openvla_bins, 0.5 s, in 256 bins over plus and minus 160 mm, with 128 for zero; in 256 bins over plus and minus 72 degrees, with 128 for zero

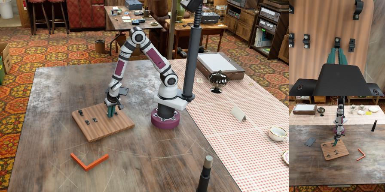R -197 110 1510, -19 69 70, 85 -25 47, 8. Camera 932, 3 -85 -52

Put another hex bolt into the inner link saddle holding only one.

127 127 129 128 128 128 1
